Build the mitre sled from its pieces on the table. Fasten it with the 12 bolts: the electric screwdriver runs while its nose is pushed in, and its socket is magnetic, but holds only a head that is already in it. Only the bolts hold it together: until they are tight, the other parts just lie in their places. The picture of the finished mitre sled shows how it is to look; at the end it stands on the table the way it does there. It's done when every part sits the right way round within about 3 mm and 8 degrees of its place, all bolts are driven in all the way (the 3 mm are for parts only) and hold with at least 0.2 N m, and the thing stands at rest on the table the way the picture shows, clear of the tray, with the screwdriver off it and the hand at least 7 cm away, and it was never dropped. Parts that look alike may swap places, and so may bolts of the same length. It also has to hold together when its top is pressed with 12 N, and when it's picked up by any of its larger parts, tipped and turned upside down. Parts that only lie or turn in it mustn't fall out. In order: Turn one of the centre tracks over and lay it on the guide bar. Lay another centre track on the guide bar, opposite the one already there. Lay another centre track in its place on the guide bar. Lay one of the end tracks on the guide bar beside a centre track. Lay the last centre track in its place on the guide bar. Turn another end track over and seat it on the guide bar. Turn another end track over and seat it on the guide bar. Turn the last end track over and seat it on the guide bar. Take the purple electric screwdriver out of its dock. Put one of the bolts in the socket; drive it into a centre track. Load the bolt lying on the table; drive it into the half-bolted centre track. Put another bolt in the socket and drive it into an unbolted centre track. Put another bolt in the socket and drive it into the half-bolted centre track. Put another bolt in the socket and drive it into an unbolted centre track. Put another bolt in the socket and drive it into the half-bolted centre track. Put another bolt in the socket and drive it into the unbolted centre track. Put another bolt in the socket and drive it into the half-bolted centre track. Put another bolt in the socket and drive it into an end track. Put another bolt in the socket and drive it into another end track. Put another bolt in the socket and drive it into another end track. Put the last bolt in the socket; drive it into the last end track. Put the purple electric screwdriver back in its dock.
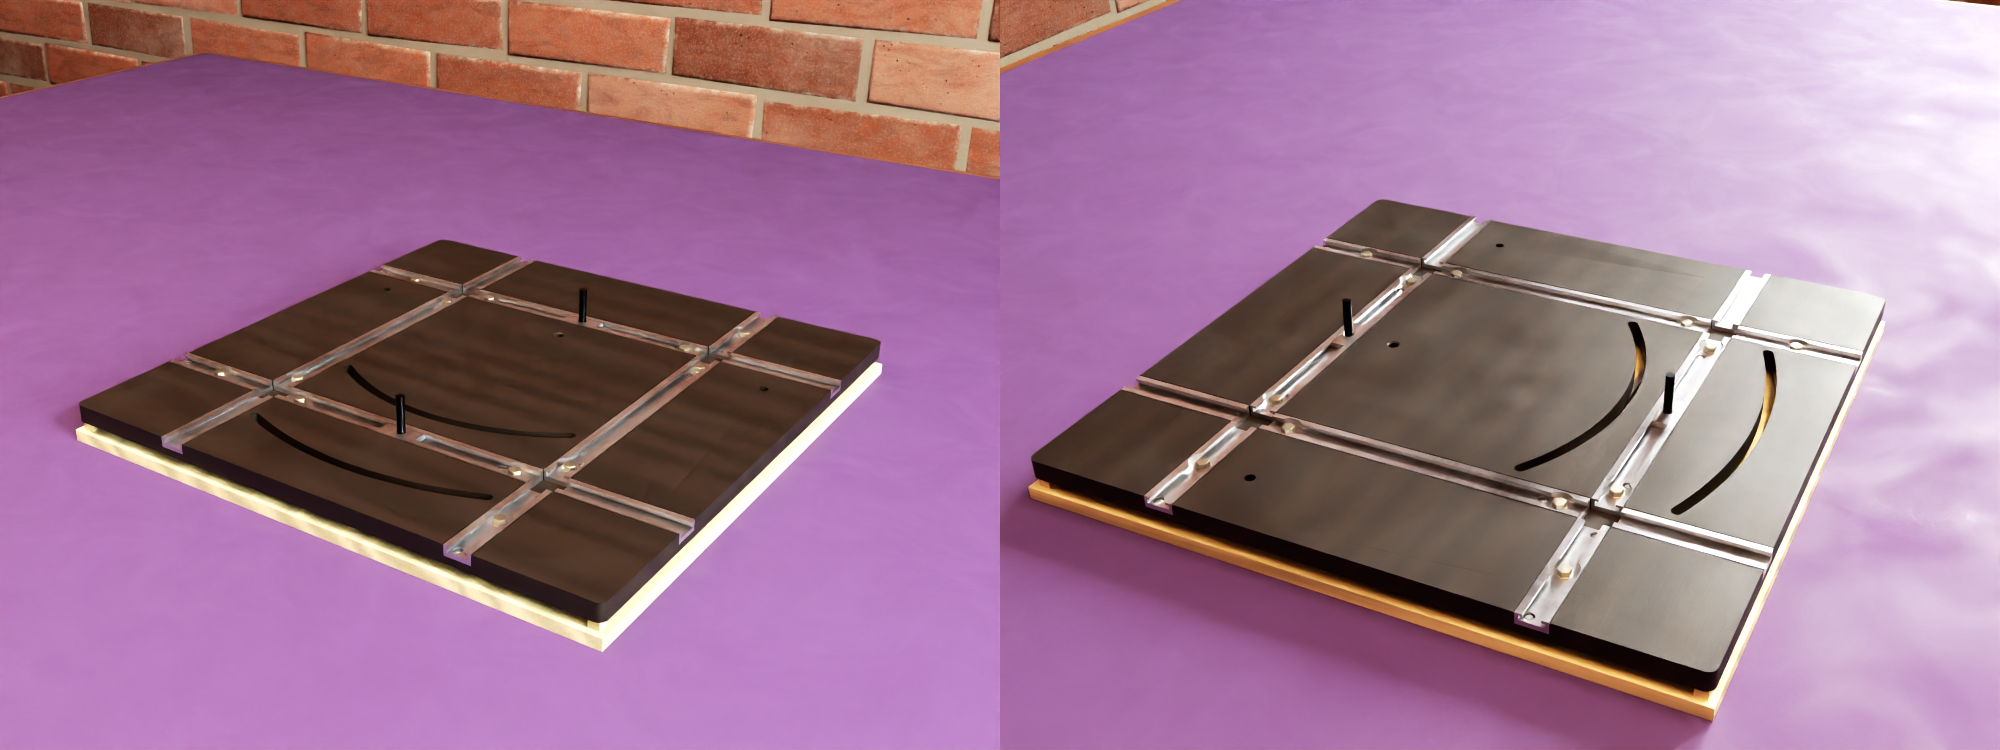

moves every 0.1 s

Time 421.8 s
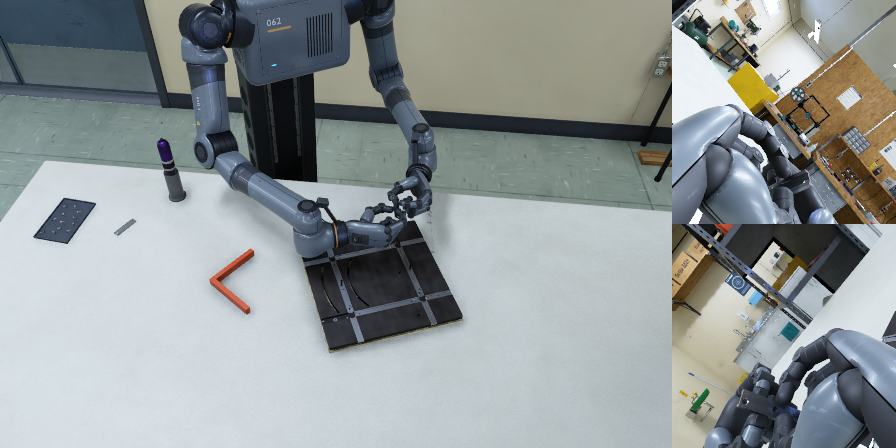C545 R539734490567499574574500433001t517532608i525556609m506544569r487541562e427723534 L538730490421497439439506579000t517466608i525442609m506456569r487459562e540727626

Rt500498500i500502500
Rt500497500i500503500
Rt500497500i500503500
Rt500493501i501508500m500500502r500500502
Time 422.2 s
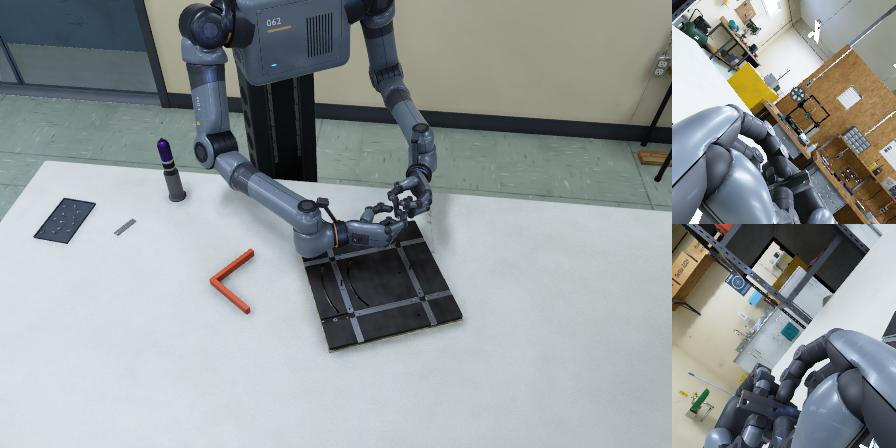C545 R539734490567499574574500433005t517529608i525559609m506544569r487541562e427723534 L538730490421497439439506579000t517466608i525442609m506456569r487459562e540727626

Rt501496500i501508500m500500504r500499503
Rm500500504r500499504
Rm500500503
R499500499m500500502r500500502
